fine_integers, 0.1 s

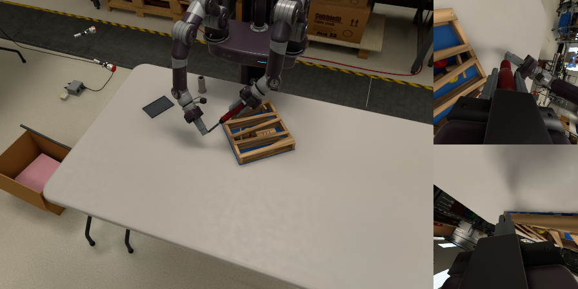R 484 -117 87, 38 64 -67, -87 0 -50, 2. L 420 14 207, 39 -64 -67, 1 -72 69, 34. Base. Camera 1487 335 1372, -58 -23 -78, -32 95 -4
48414,-11661,8713,-17762,14680,1543,180,41954,1424,20725,23385,1964,4670,3414,0,0,0

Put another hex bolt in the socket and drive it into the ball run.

48357,-11571,8682,-17755,14610,1610,0,41961,1331,20729,23329,1940,4654,2459,2,-4,-1
